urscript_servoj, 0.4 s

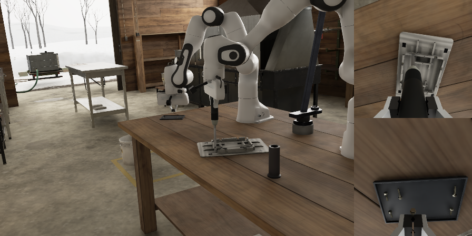R joints -46 20 0 142 0 18 85, 383 -700 56, 0 0 -100, 74 -67 0, 2. L joints 21 14 19 119 -7 46 27, 515 -10 222, 4 -1 -100, -29 -96 0, 32. Camera 1281 1202 523, -42 -87 -24, -89 45 -6
servoj([-0.8052, 0.3464, -0.0058, 2.4835, 0.0078, 0.3092, 1.4848]) # right
rq_move(249) # right
servoj([0.3679, 0.2406, 0.3286, 2.0795, -0.1294, 0.8022, 0.4767]) # left
rq_move(154) # left

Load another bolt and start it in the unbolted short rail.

servoj([-0.9832, 0.2993, 0.2176, 2.5381, 0.2018, 0.3780, 1.2898]) # right
rq_move(255) # right
servoj([0.3902, 0.2298, 0.3433, 2.0376, -0.1244, 0.8556, 0.5057]) # left
rq_move(254) # left
